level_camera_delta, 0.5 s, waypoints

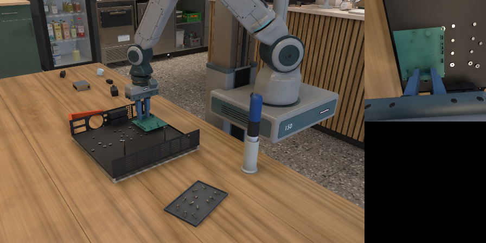R -140 495 1082, 0 100 0, -79 0 -61, 21. Base. Camera 1304, 0 43 90, 100 0 0

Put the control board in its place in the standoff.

R498504498500500500479 B500500501
